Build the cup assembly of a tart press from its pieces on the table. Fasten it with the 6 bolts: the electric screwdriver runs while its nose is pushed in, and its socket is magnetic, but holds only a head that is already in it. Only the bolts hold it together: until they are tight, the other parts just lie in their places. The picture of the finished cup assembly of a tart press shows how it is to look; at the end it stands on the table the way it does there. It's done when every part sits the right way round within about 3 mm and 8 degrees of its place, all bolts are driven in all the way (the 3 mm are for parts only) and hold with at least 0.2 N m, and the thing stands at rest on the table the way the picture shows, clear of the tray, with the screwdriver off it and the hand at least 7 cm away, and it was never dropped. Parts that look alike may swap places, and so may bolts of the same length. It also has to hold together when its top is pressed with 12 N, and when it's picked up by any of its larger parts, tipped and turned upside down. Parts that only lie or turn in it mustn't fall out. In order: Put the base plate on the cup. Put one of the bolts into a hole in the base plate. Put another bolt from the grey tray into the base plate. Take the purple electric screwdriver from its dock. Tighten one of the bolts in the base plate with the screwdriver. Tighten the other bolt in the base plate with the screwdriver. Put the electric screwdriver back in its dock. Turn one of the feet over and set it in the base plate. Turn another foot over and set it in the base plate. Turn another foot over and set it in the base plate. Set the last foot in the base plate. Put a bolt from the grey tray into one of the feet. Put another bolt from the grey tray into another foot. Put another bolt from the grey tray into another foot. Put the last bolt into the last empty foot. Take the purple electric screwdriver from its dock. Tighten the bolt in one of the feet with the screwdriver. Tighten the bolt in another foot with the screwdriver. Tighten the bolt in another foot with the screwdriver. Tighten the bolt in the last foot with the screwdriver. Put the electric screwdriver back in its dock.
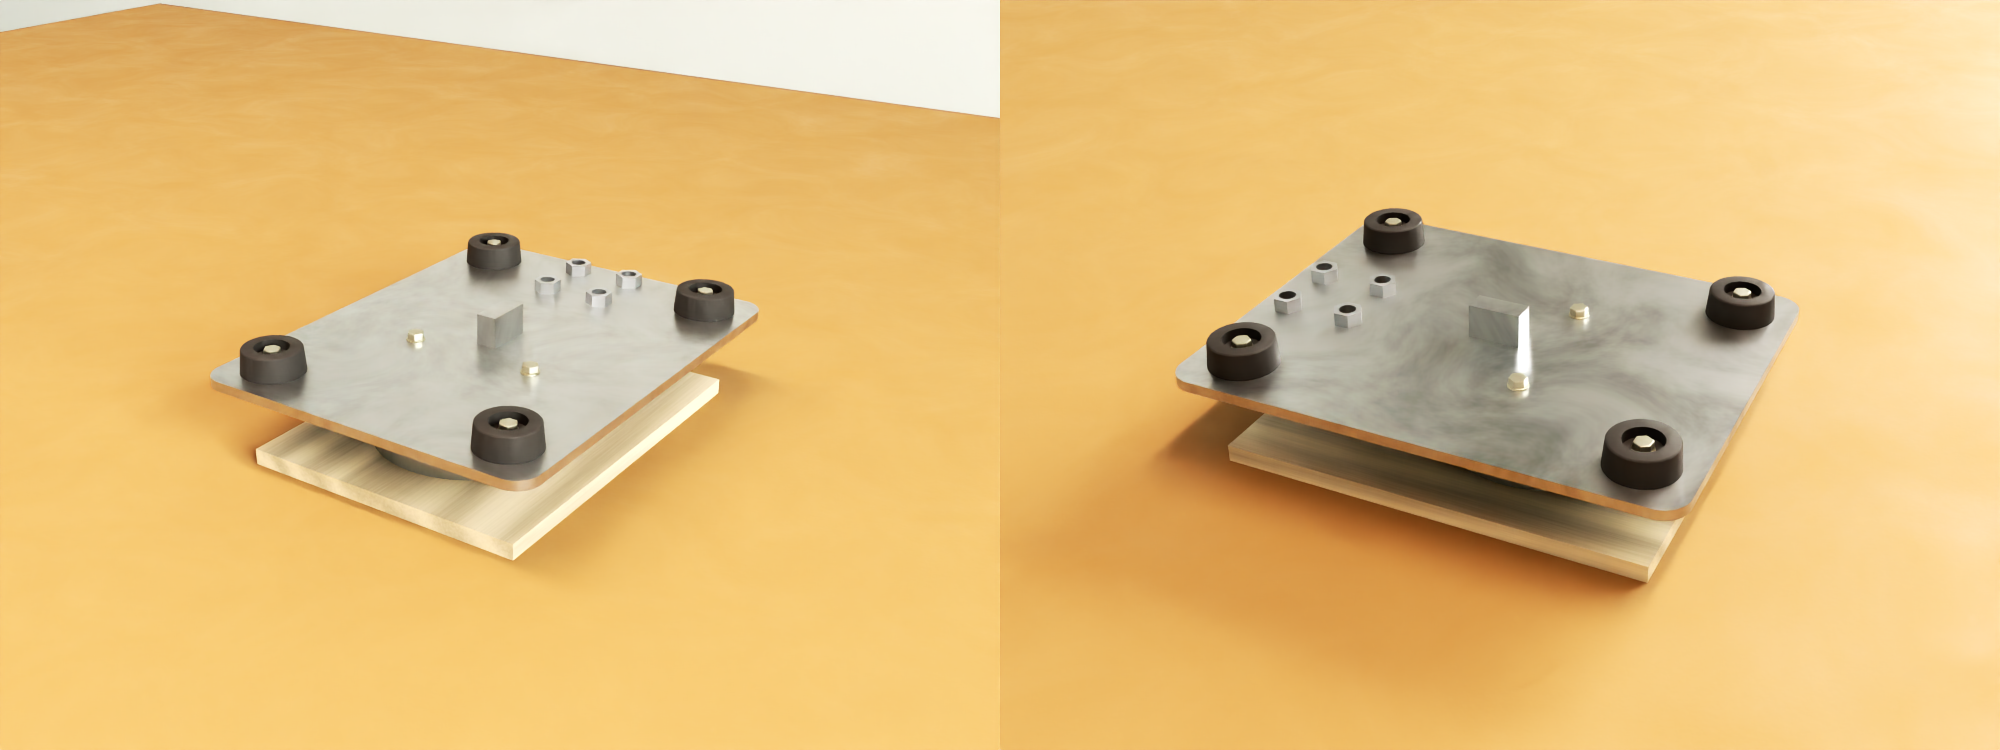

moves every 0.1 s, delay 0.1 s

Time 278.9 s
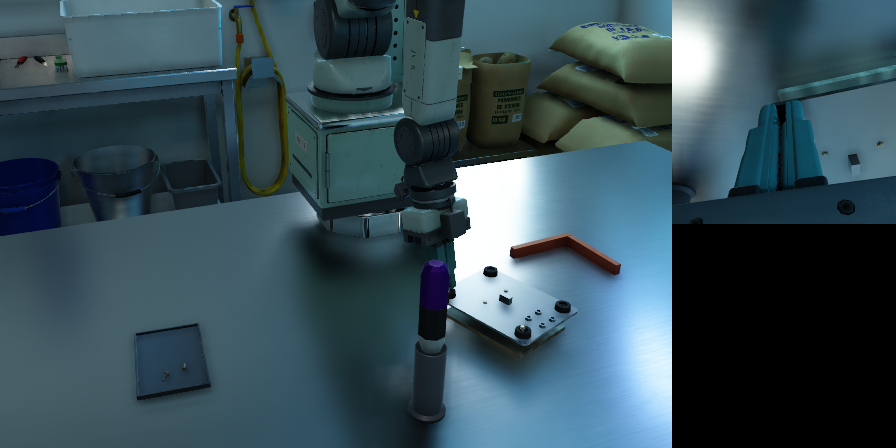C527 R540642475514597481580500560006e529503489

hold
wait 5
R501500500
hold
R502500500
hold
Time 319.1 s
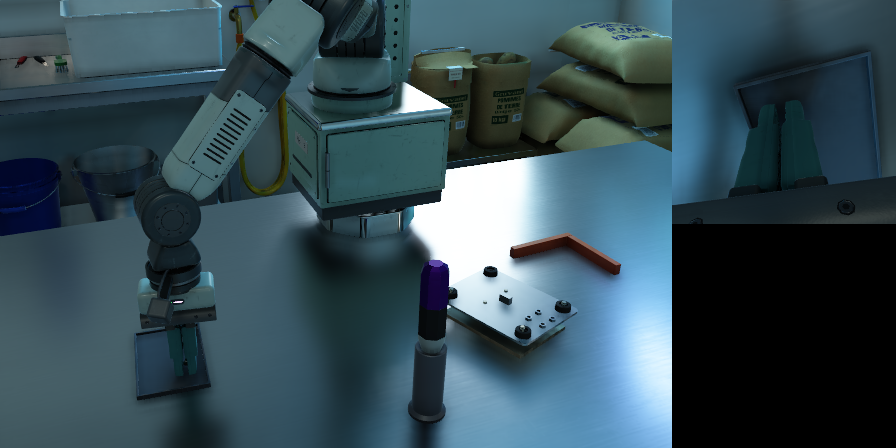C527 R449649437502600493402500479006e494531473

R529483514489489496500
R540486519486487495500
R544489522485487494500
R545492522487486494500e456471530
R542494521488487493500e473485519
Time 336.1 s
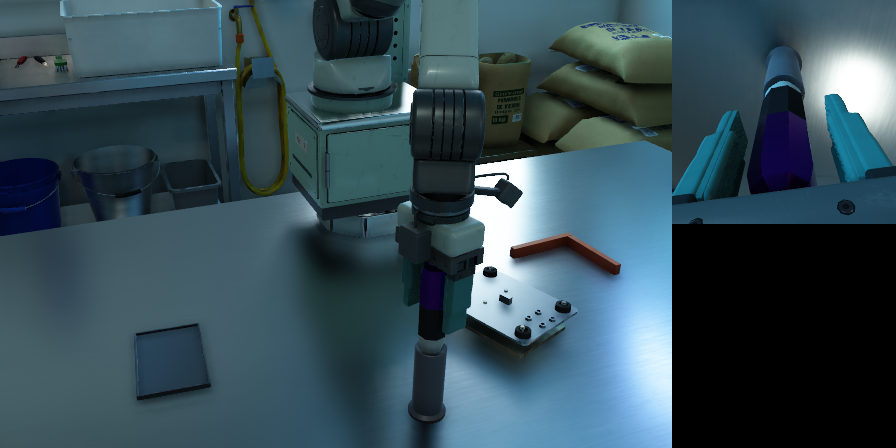C527 R527617418500600500555500417060e532511485

R500499500500500500460
hold
hold
hold
R500500500500500500460
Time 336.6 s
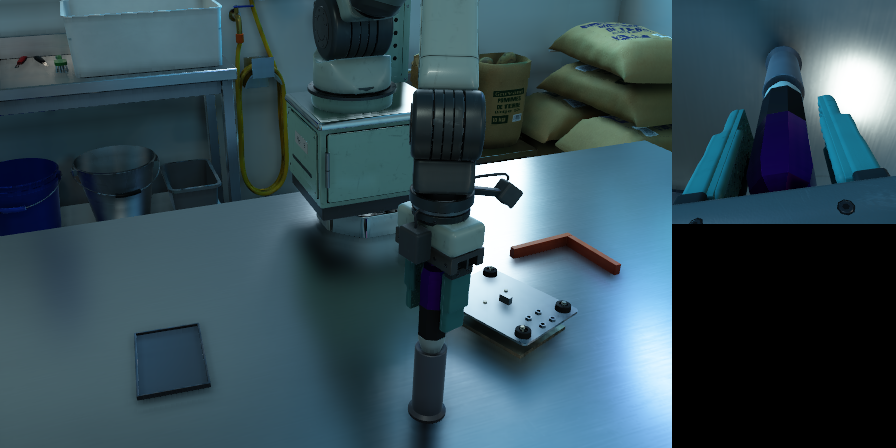C527 R527617419500600500555500417036e532510485

R500500500500500500464
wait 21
R500498500
R500491500
R500481499
R500468499
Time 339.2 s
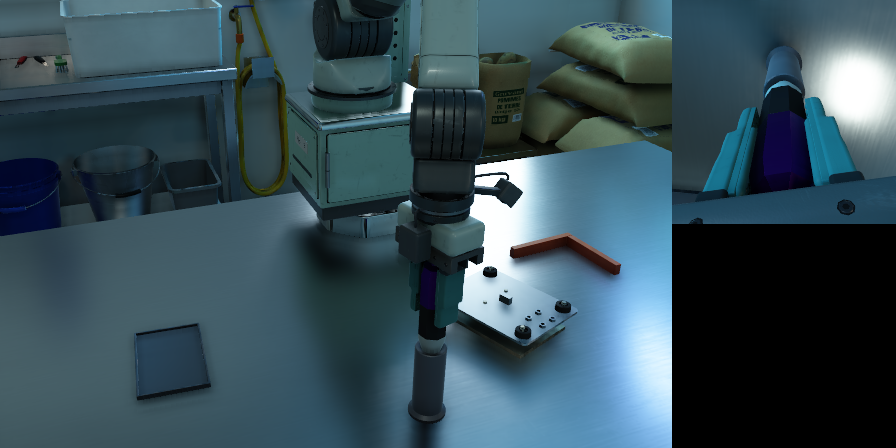C527 R527615419500600500555500417033e531509486

R500458500
R500453500
R501452500
R504452502500502500500
R507451505500505500500
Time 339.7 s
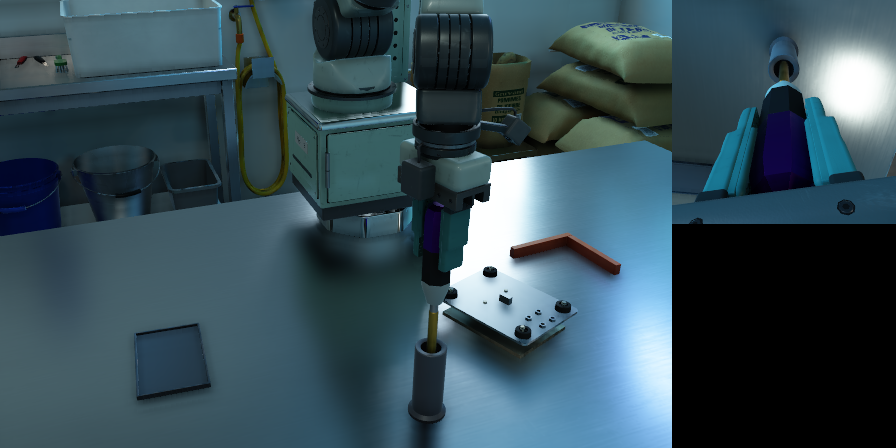C527 R528593419500600500555500416033e530499493

R514450508500508500500
R521455512500510500500
R532467518500511500500
R540480524500511500500
R545491529500511500500
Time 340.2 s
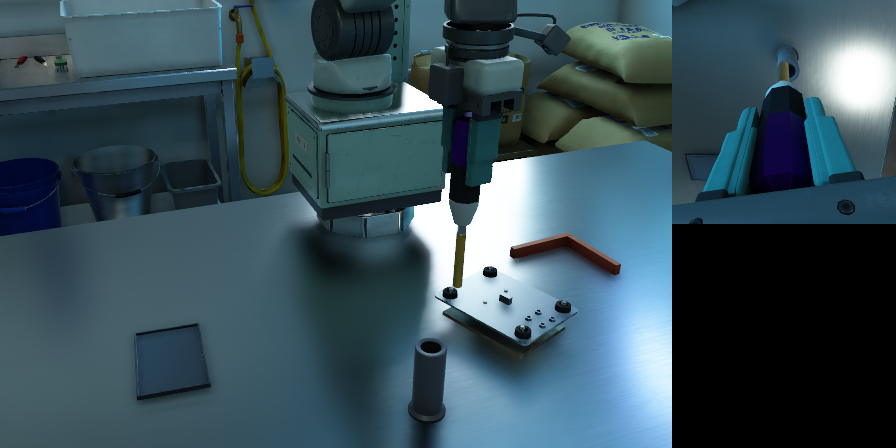C527 R539572425500600500541500409033e535490505

R543499530500511500500
R540512531500511499500
R532526527501511500500
R524539520501511500500
R517547514501511500500
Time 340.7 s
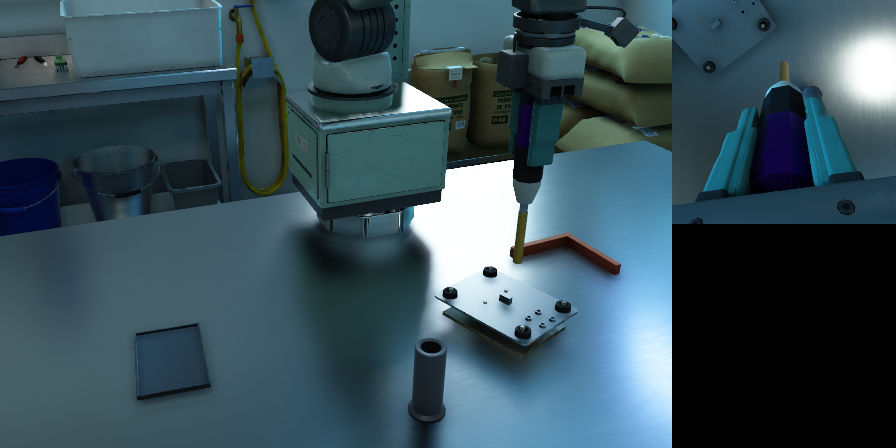C527 R559578439500600500522500402032e544488513

R510546509500510500500
R507542507500509500500
R504531504499506500500
R503520503500504500500
R502508501500502500500
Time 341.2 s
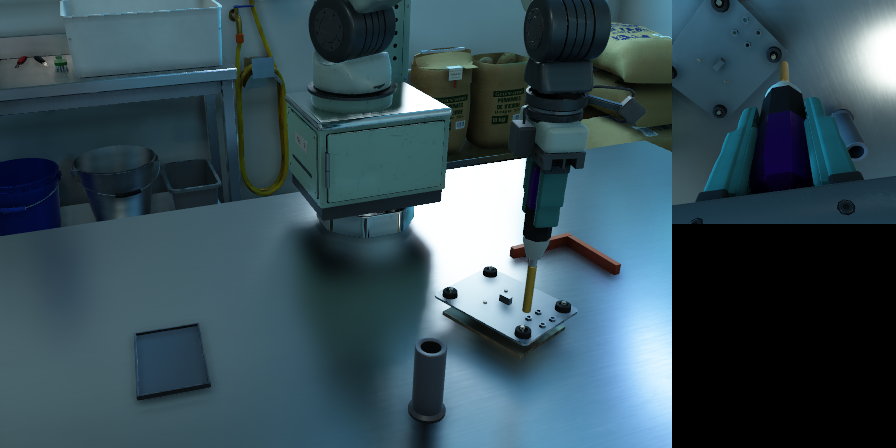C527 R563599443500600500507500400032e550495509

R501502500
hold
hold
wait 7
R500501502
R500506507
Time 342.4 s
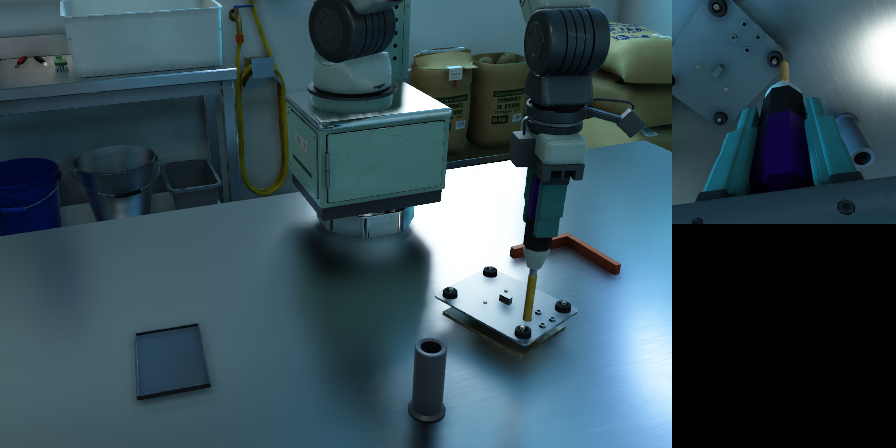C527 R564601443500600500506500400032e551495509

R500509509
R500510508
R500508504
R500504502
hold
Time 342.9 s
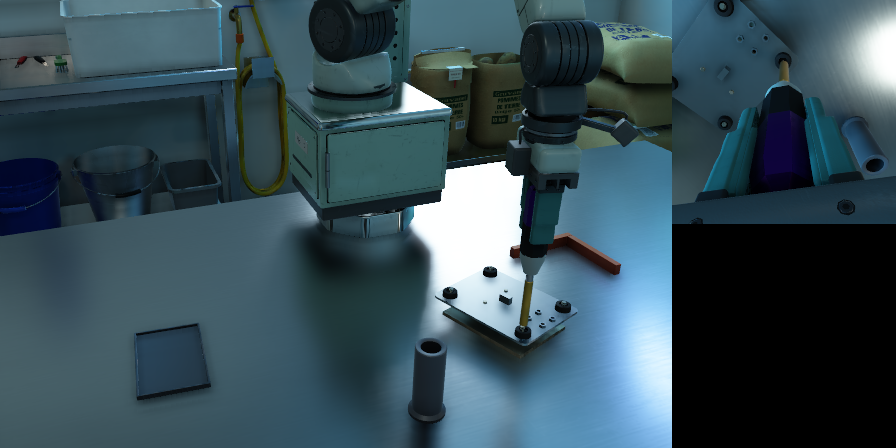C527 R564605446500600500506500400032e552496509

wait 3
R500499500
R500500500
hold
R500500500
R500500500
R500501500
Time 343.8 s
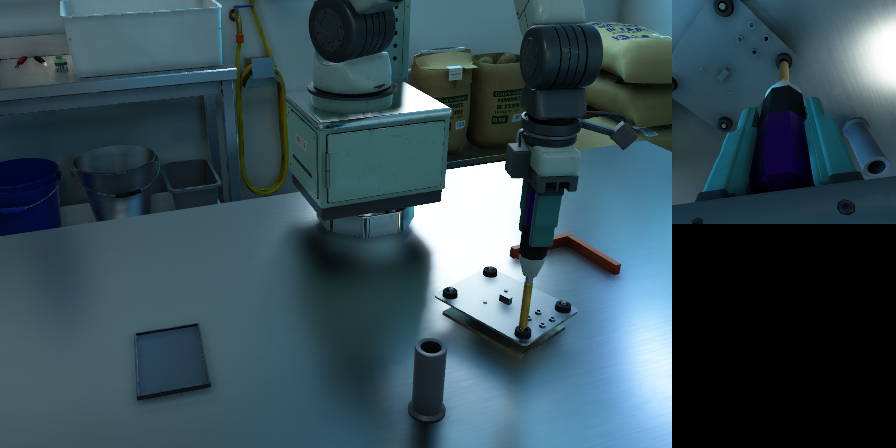C527 R564606446500600500506500400032e552496509

hold
hold
R501501500
hold
R502500499
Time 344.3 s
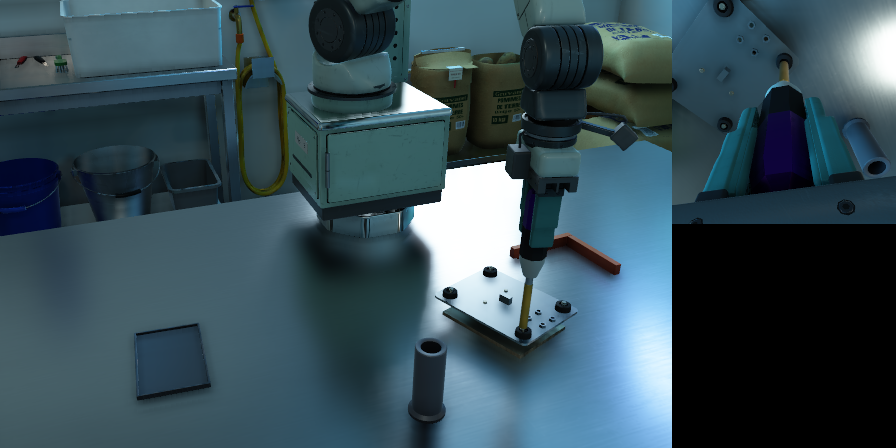C527 R564606446500600500506500400032e552496509

hold
hold
hold
R499500501
R498500501
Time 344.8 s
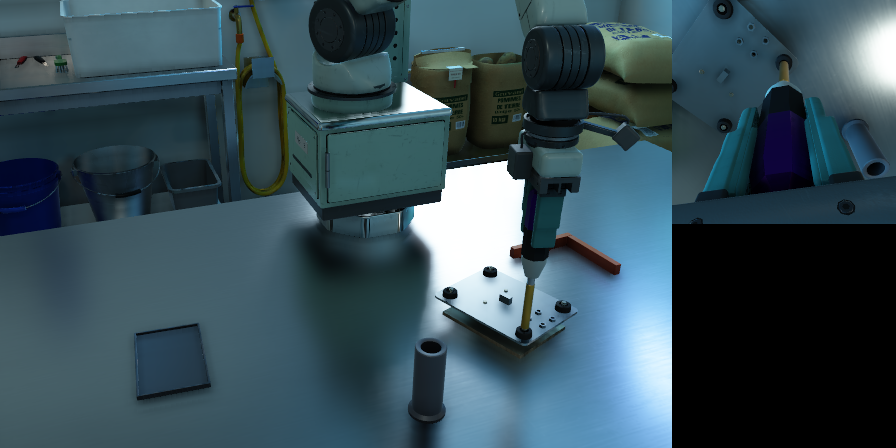C527 R564606446500600500506500400032e552496509

hold
R499499499
hold
R501499499
R502500499
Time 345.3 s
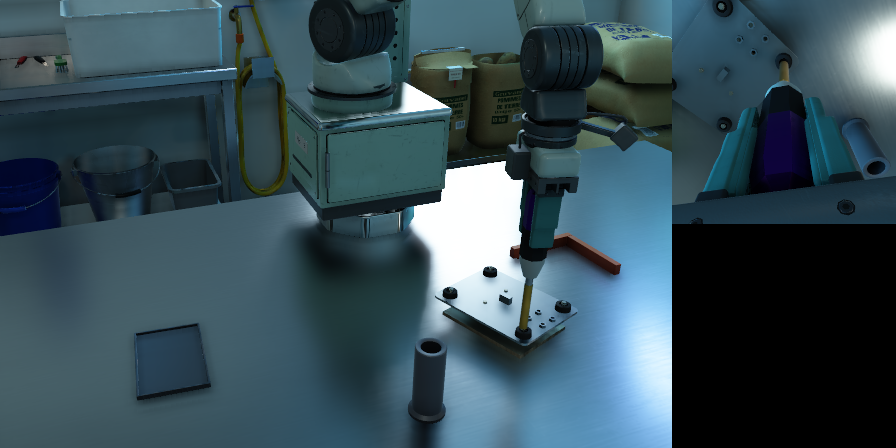C527 R564606446500600500506500400032e552496509

R502501500
R501500501
R501500502
R500500502
R499500502
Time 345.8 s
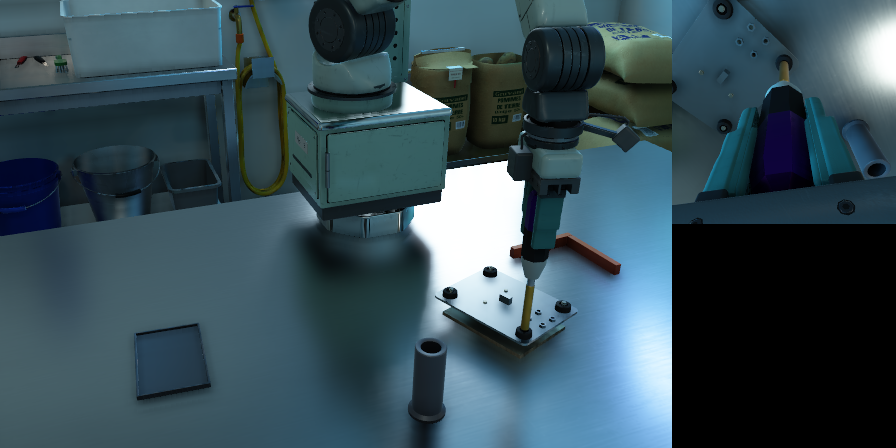C527 R564606447500600500506500400032e552496509

R498500501
R497500500
R498500499
R499500498
R500500497
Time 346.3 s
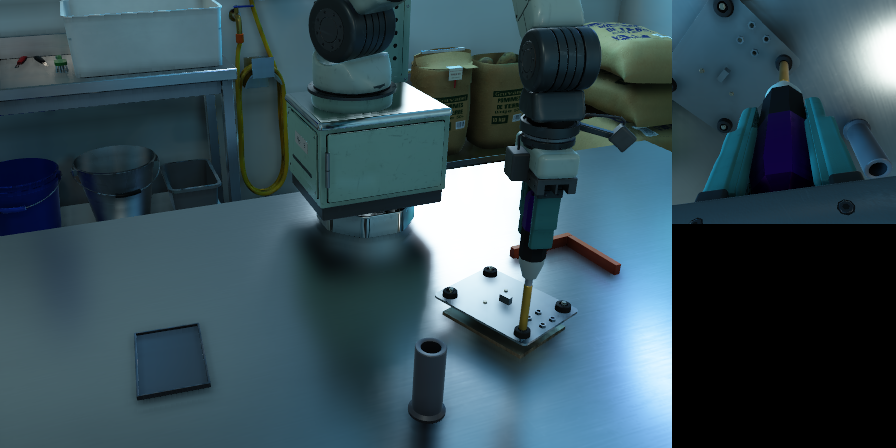C527 R564606447501600500506500400032e552496508

R501500497
R502500498
R503500500
R502499501
R500499501
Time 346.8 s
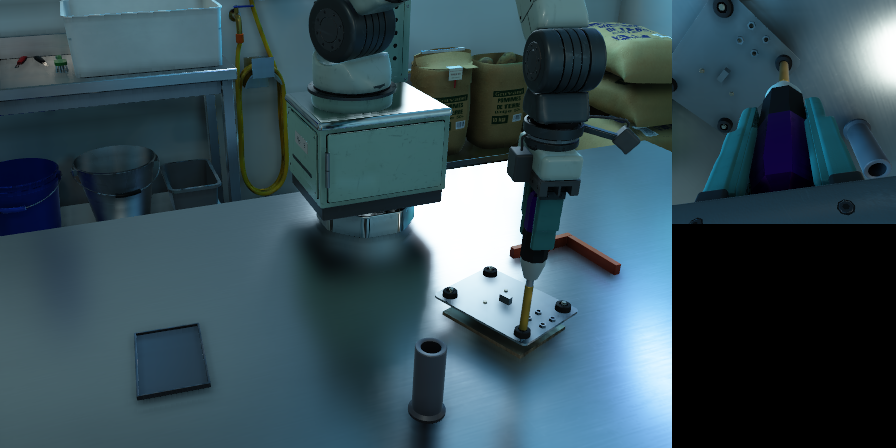C527 R564606446499600501506501400032e553497508

hold
hold
hold
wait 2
R500500500
R500502500
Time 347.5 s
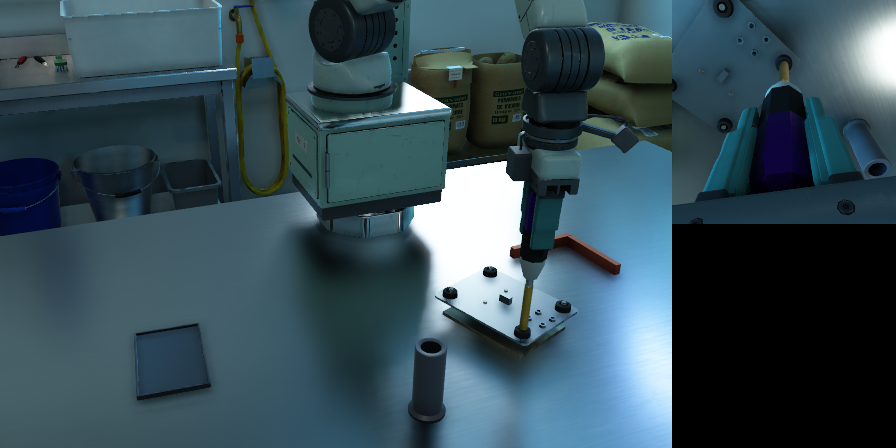C527 R564606446500600501506501400032e552496509

R500503500
R500504500
R500504500
hold
hold
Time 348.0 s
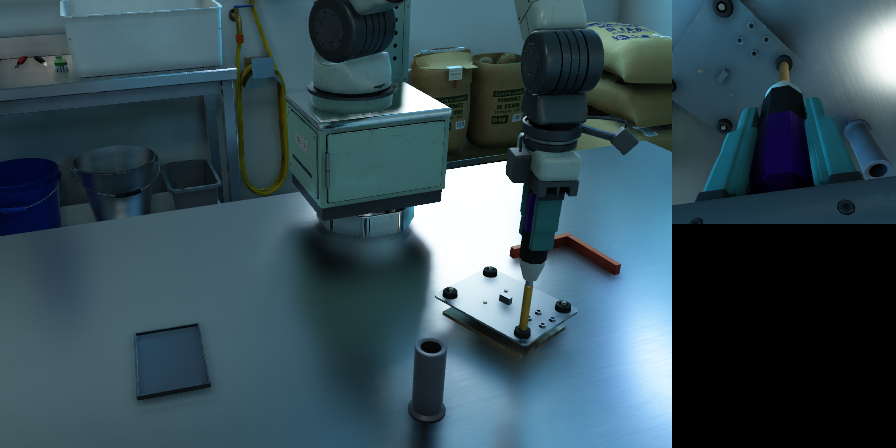C527 R564607446500600501506501400032e552497508

R500504500
hold
hold
hold
R500504500
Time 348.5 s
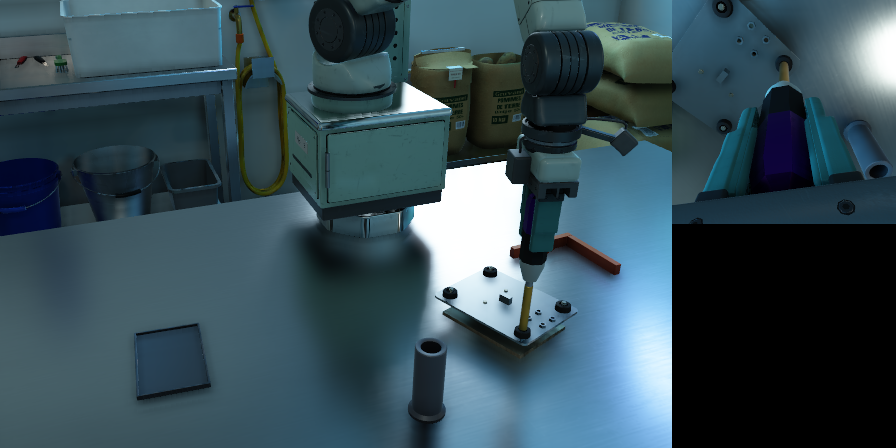C527 R564607446500600501506501400032e552497508

hold
hold
hold
R500504500
hold
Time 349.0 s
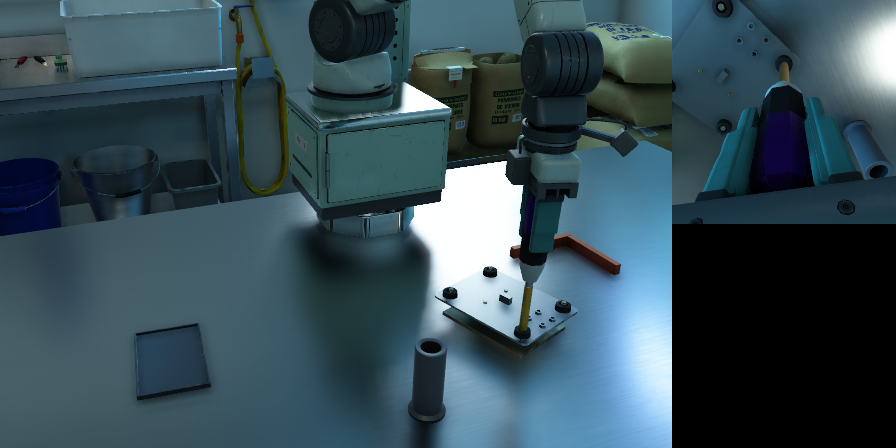C527 R564607446500600501506501400032e552497508

hold
R500504500
hold
hold
hold
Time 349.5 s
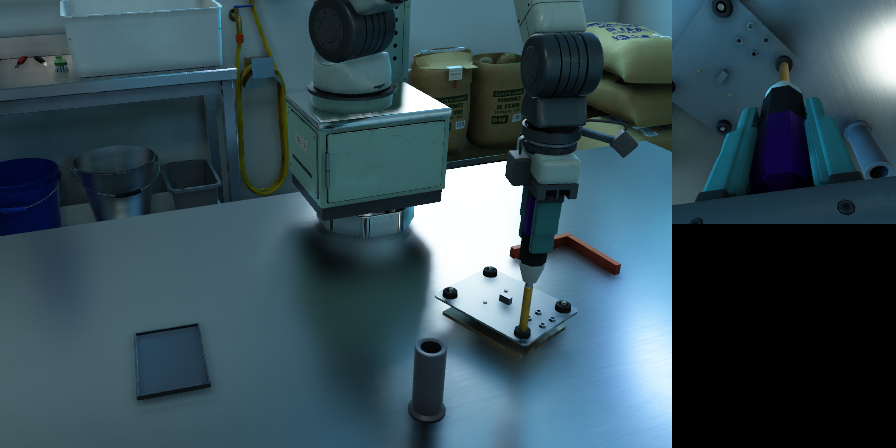C527 R564608446500600501506501400032e552497508

hold
hold
hold
hold
hold
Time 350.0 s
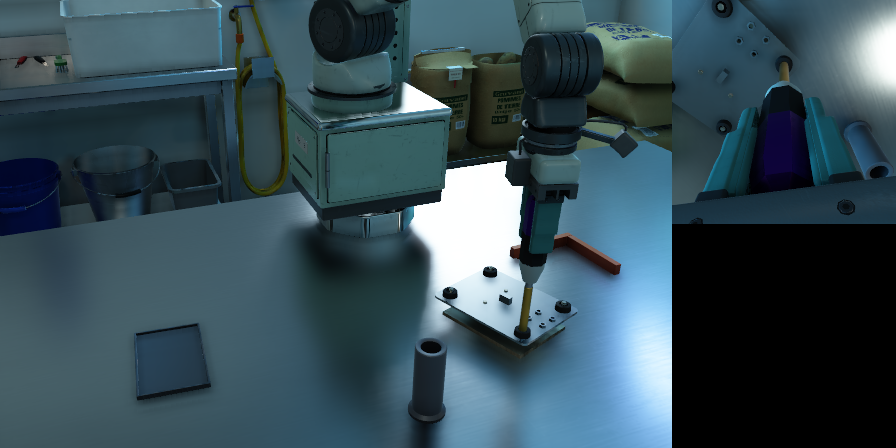C527 R564608446500600501506501400032e552497508

R500504500
hold
hold
hold
R500504500
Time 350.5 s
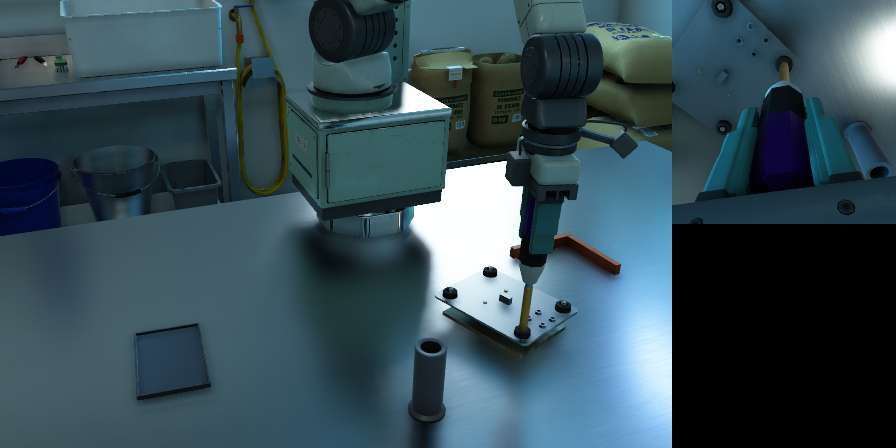C527 R564608446500600501506501400032e552497508

hold
hold
R500504500
hold
hold
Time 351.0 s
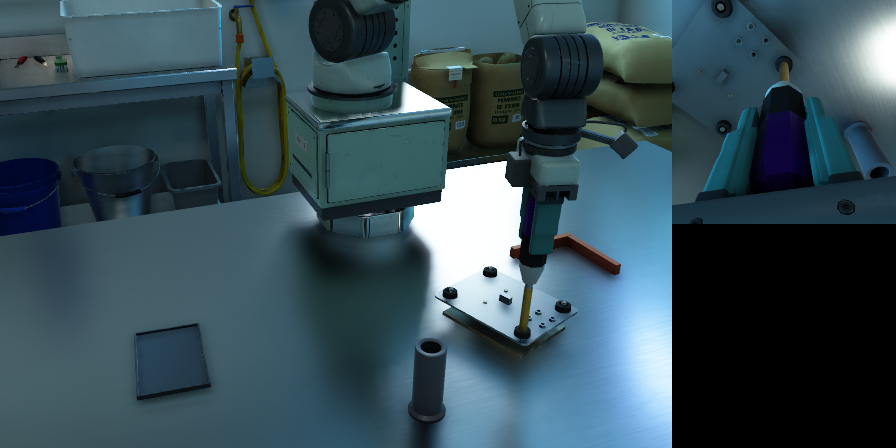C527 R564608446500600501506501400032e552497508

R500504500
hold
hold
R500504500
hold
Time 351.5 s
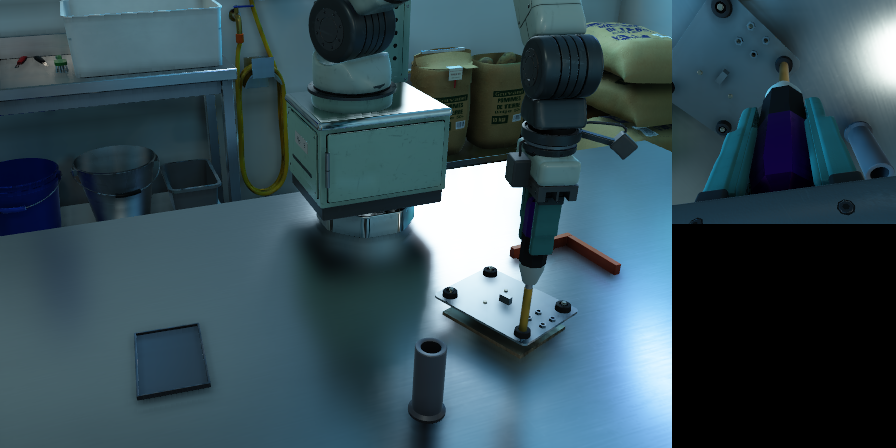C527 R564608446500600501506501400032e552497507

hold
R500504500
hold
hold
R500504500
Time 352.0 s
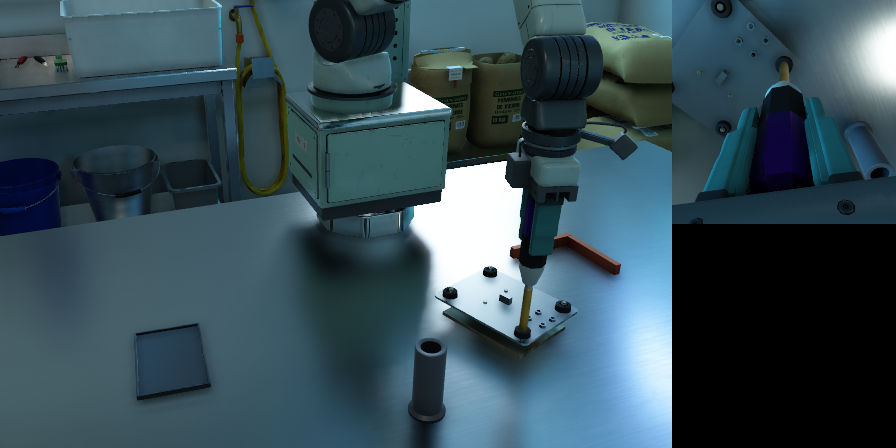C527 R564608446500600501506501400032e552497507

hold
hold
hold
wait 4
R500503500
R500498500
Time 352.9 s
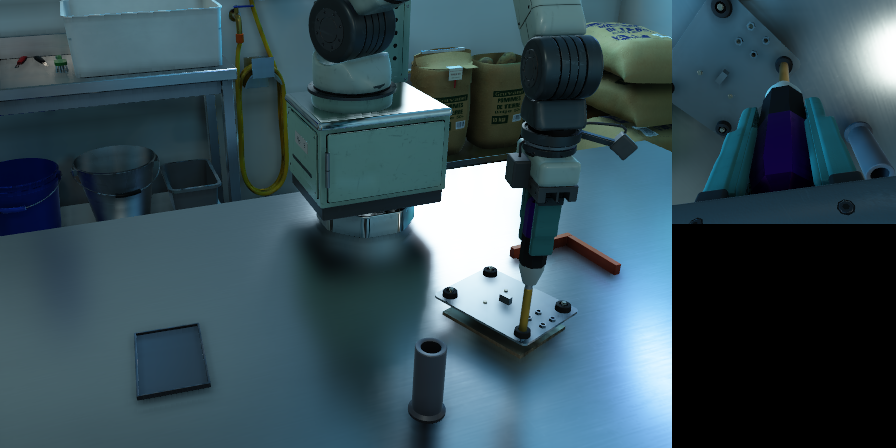C527 R564608446500600501506501400032e552497507

R500493500
R500490501
R501486501
R503484501500498500500
R506485503500495500500
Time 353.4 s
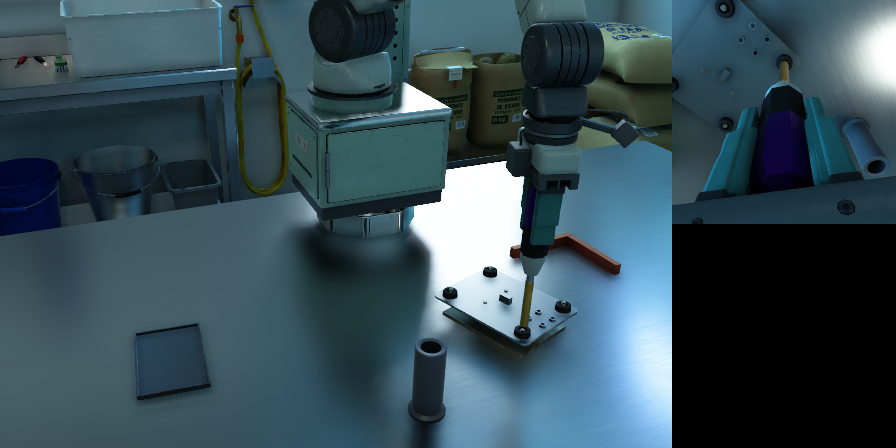C527 R564603447500600500507500400032e552495510

R513488507500490500500
R521491513500484500500
R528496518500479500500
R533498521500477500500
R532499520500478500500
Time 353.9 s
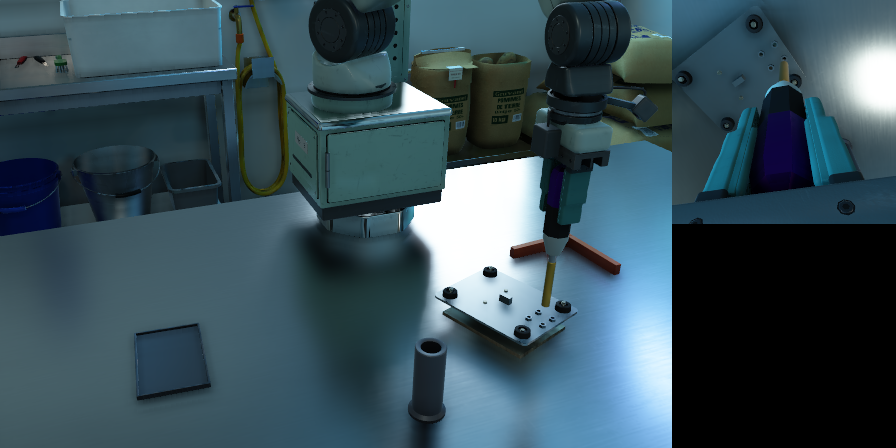C527 R576600454500600500535500406032e553492515

R527499516500481500500
R518500511500486500500
R511501507500491499500
R505501503
hold
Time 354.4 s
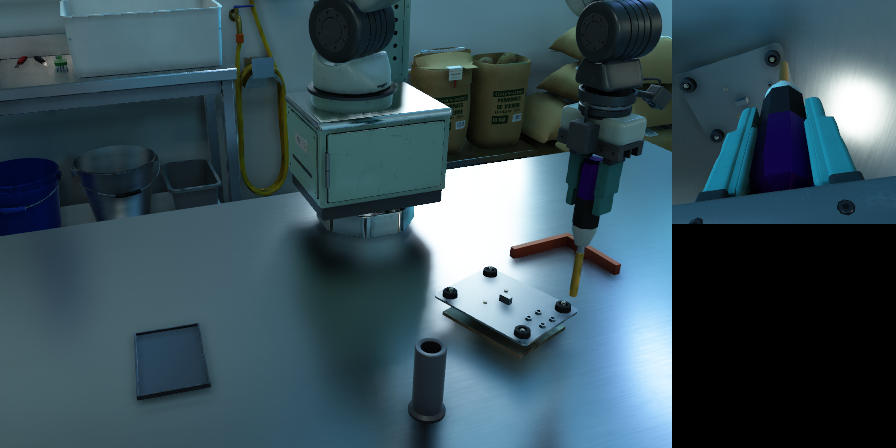C527 R584601459501600500555499417032e555492517

hold
hold
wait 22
R498502503
R495506508
R495509509
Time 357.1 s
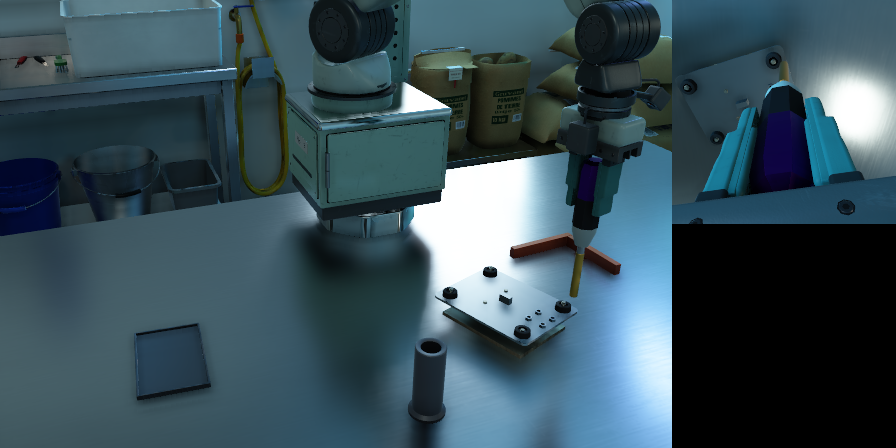C527 R584602460501600500555499416032e555492517

R496510507
R498507504
R499503502
hold
hold
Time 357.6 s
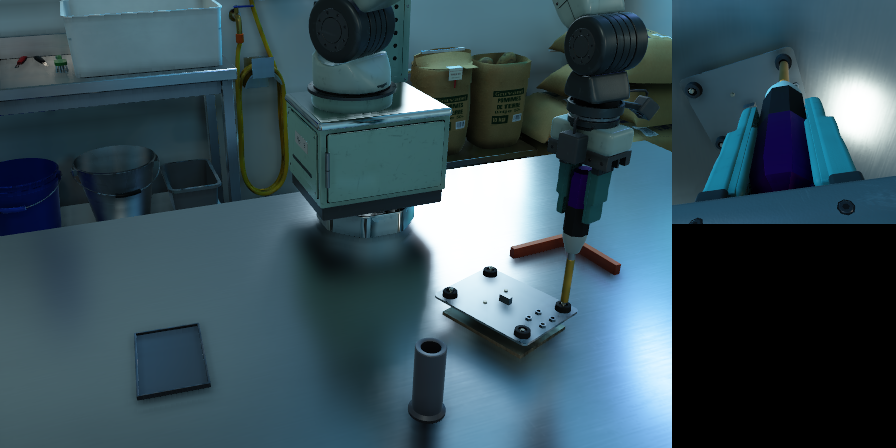C527 R583605462501600500555499416032e555492517

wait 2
R500499500
R500500500
hold
R500500500
R500500500
hold
R500501500
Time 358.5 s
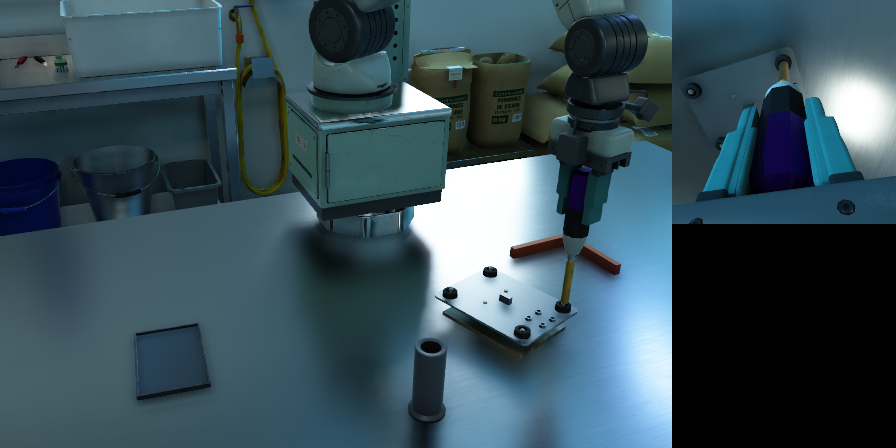C527 R583606462501600500555500416032e556493517

hold
R500500500
hold
hold
hold
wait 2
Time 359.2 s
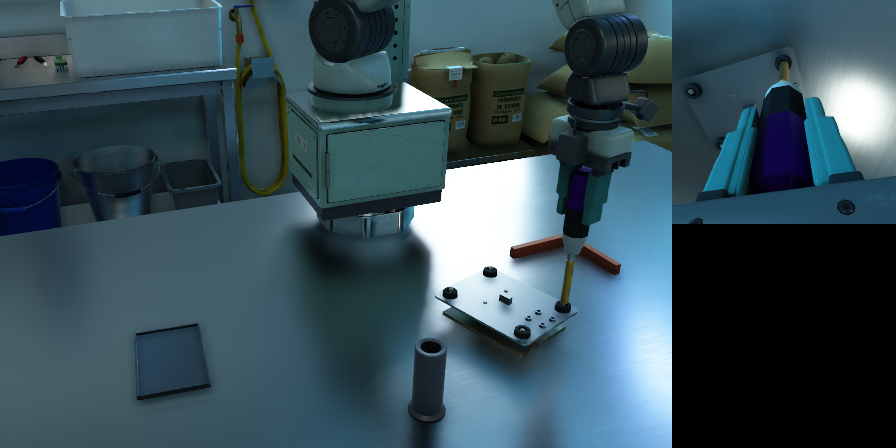C527 R583606462501600500555500416032e556493517

R501499500
R502500500
R501500501
hold
R499500501
R499500501
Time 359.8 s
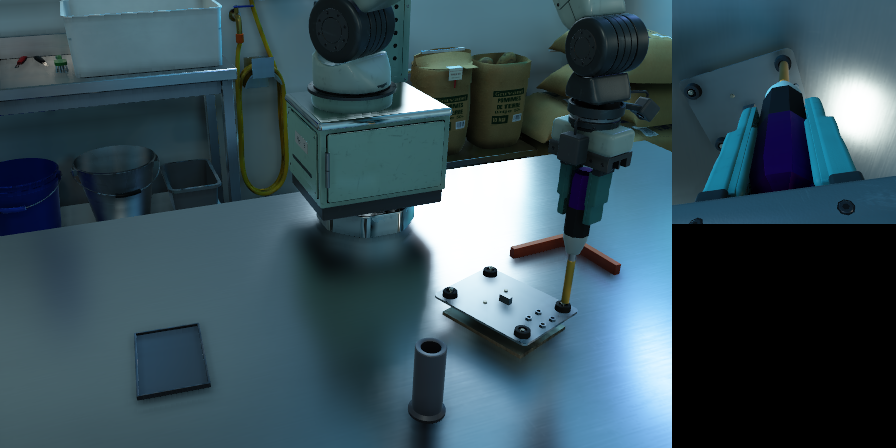C527 R583606462501600500555499416032e556493517

R499500500
R499499499
R500500498
hold
R501500498
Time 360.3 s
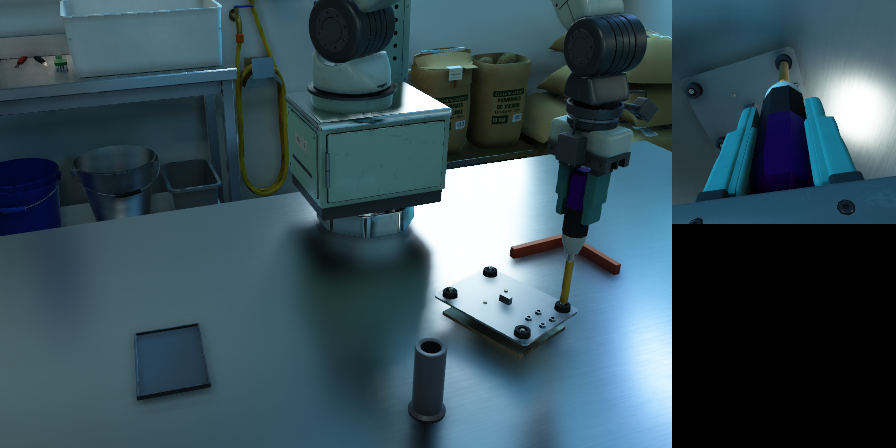C527 R583606462501600500555500416032e556493517

R502500499500500500500
R502500500
R502500502
R500500502
R499500503
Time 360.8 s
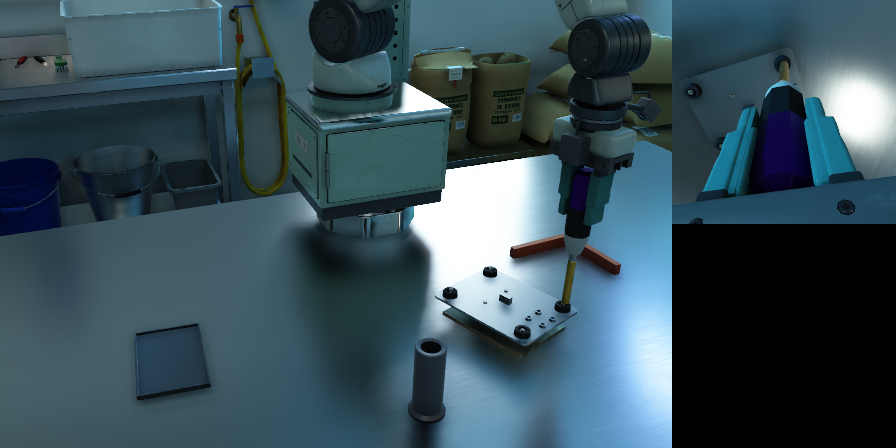C527 R583606462500600500555500416032e556493517

R498500502500500500500
R498500501
R498500499
R498500498
R500499498
